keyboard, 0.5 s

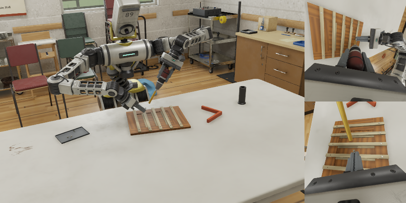R -83 653 1420, 66 70 28, 39 0 -92, 2. L 29 499 1468, -51 83 -22, -84 -53 -7, 36. Base. Camera 734, -2 39 92, 100 5 0

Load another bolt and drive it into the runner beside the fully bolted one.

R> a1 x2 L> a10 f14 s6 j1 x36
